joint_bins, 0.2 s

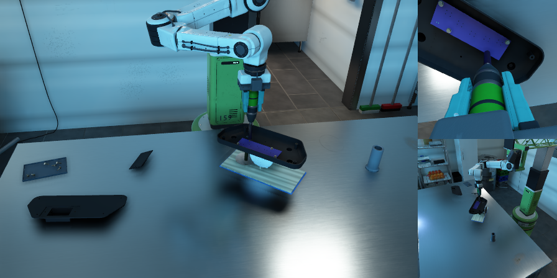R joints 70 79 -91 120 -100 94 -130, 680 -60 255, 0 1 -100, -1 -100 -1, 35. Torso joints 490. Base. Camera 1739 -351 844, -83 12 -55, 14 99 0

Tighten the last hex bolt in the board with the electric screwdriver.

128 128 128 128 128 128 128 1 128 128 128 128
